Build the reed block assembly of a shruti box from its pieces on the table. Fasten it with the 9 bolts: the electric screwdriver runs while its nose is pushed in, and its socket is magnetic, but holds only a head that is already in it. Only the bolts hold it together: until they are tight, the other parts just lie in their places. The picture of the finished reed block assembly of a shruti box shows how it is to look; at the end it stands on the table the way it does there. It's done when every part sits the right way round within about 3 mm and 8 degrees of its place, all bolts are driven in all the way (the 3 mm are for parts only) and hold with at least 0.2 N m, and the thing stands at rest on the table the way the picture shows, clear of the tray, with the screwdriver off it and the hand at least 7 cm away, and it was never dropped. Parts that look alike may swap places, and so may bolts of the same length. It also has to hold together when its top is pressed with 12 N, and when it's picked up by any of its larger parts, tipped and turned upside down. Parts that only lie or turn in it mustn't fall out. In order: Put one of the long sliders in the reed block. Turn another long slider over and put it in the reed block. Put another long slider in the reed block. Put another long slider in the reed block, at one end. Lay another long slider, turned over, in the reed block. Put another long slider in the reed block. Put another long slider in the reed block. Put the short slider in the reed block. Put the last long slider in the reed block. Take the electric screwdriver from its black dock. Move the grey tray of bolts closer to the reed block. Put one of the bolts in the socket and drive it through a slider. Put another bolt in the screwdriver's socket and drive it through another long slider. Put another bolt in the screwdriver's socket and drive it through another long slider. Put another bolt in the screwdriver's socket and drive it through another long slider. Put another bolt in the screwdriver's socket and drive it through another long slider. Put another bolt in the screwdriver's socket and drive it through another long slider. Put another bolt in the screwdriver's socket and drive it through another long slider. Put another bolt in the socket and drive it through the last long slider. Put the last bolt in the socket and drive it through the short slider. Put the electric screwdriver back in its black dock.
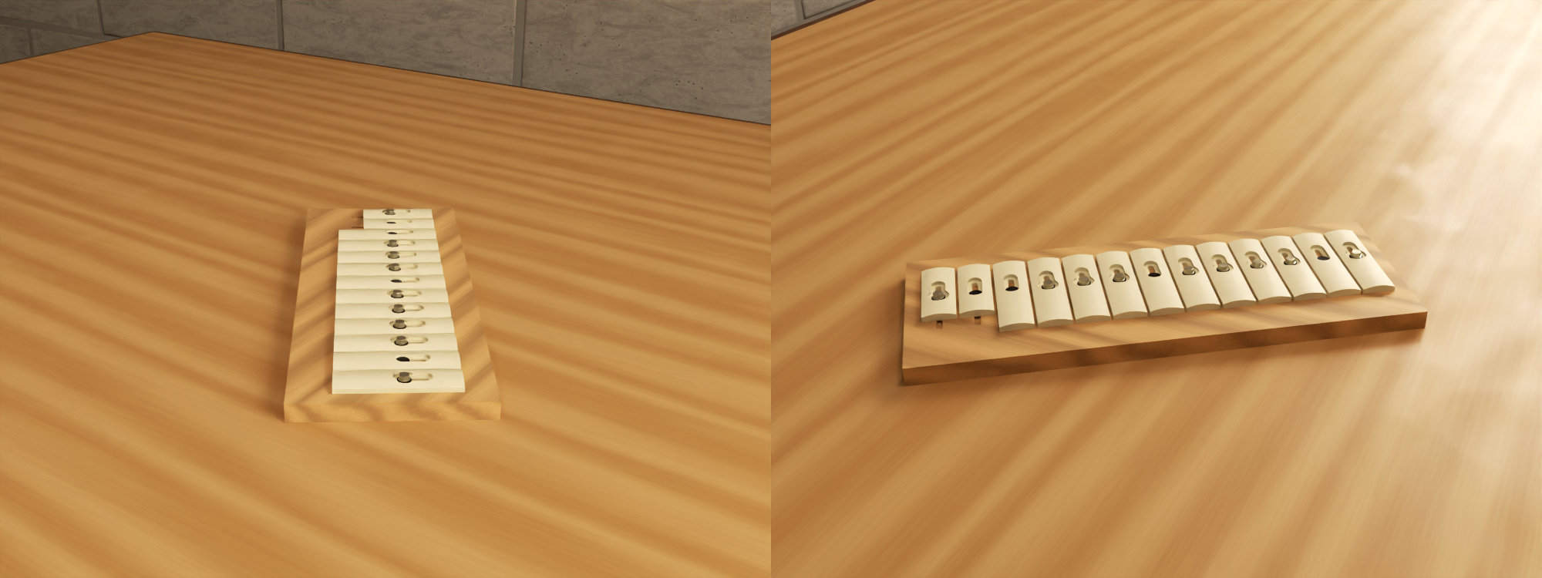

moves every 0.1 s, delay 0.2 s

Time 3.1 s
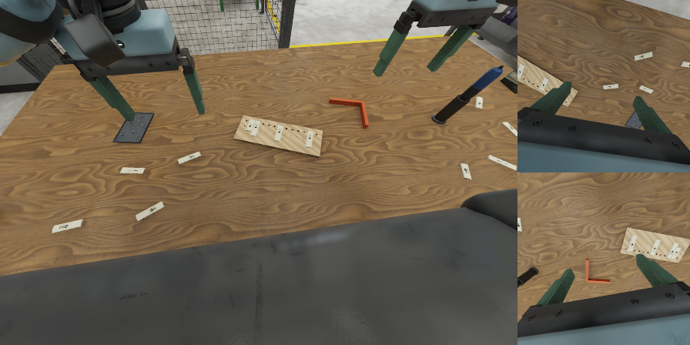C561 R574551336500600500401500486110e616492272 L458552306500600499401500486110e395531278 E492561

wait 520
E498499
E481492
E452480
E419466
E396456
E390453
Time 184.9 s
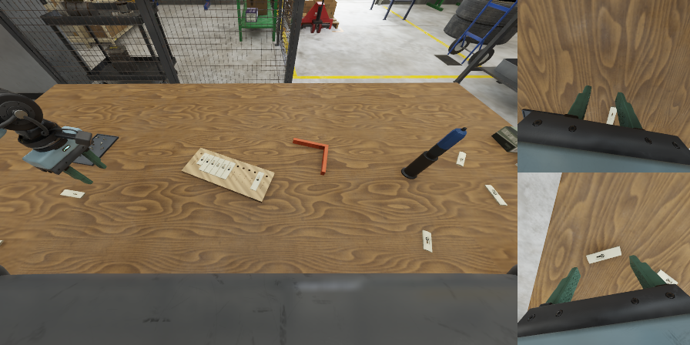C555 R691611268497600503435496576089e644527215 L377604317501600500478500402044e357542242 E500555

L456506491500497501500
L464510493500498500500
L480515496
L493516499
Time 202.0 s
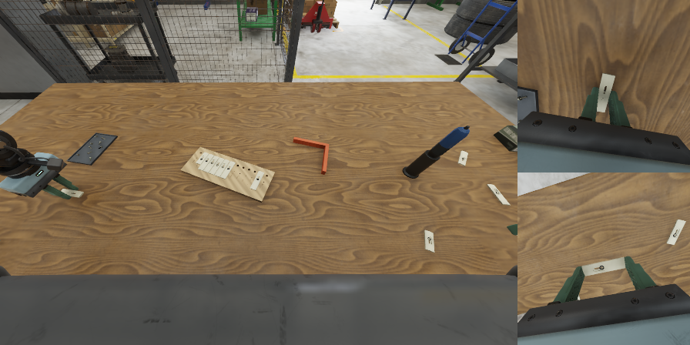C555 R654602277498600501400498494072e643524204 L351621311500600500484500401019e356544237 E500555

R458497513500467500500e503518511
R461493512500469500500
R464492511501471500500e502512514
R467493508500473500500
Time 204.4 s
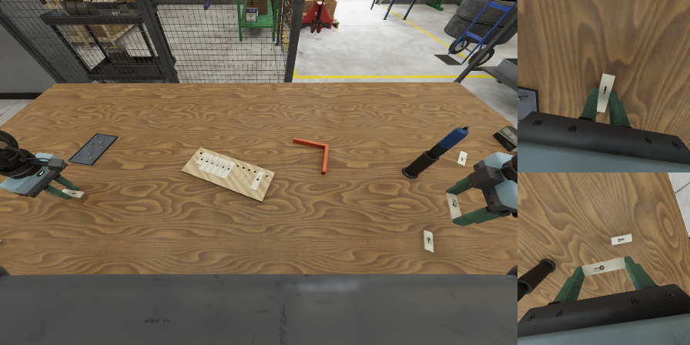C555 R615595289499600500461500408072e645537218 L351621311500600500484500401019e356544237 E500555

R453496512 L500465498
R450496512 L500466498
R451497513 L500472500500500499500
R452498515 L500481501
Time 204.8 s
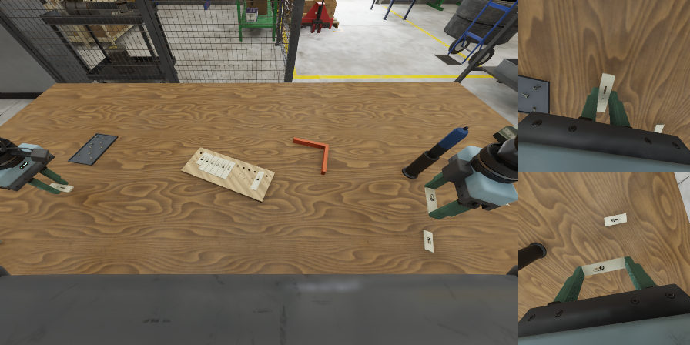C555 R600594293499600500461500408072e644541229 L351610311500600500484500401019e355542235 E500555

R451499515e480510547 L500492501
R450500513
R452502512
R455505512 L500500500
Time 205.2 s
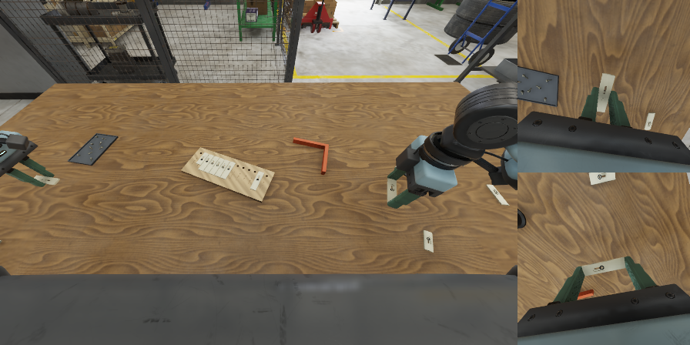C555 R578593299499600500461500408072e637547250 L350601311501600500484500401019e354540234 E500555

R454506512
R453507513e467507537
R454508514
R455509514
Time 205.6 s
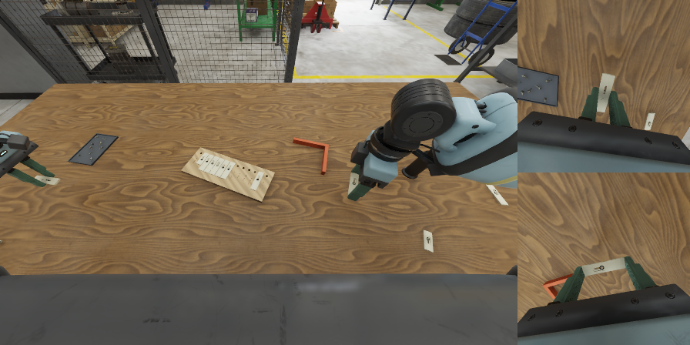C555 R557595305499600500461500408072e624553268 L350601311501600500484500401019e355540234 E500555

R454511513
R455514511
R455515511
R455515512
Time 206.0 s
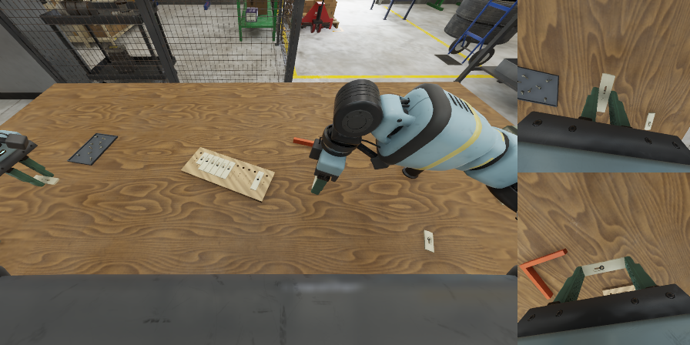C555 R534599311500600500461500408072e603557285 L351601311501600500484500401019e355540234 E500555

R455515512e458504516
R457515512
R460516511
R469518508501499500500
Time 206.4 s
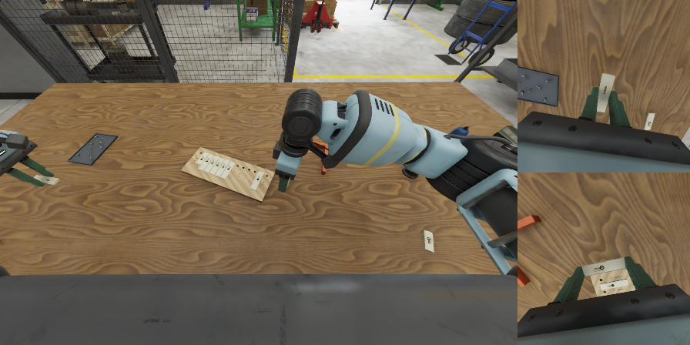C555 R514606317500600500461500408072e584560292 L351601311501600500484500401019e355540234 E500555

R483520504
R494516502
R500507501
R500501500
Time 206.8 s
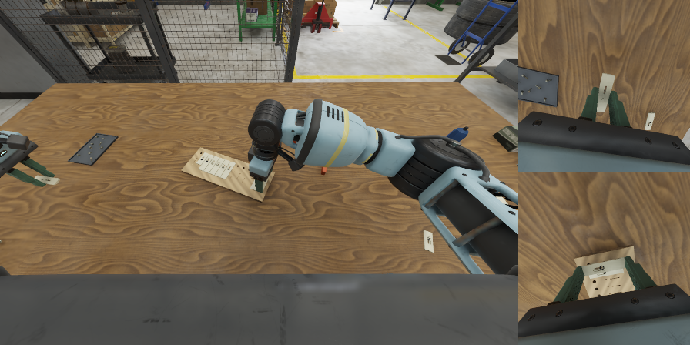C555 R503613319500600501462501408072e576563293 L351601311501600500484500401019e355540234 E500555

hold
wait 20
R500502500
R500505500499501500500
R500506500
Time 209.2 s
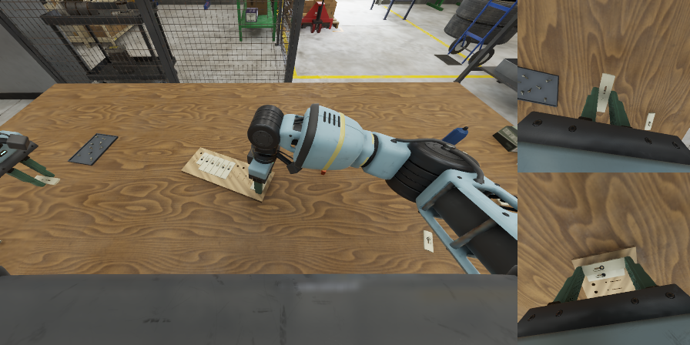C555 R503615320500600501462501408072e575564293 L351601311501600500484500401019e355540234 E500555

R500505500
R500503500
R500502500
R499501501
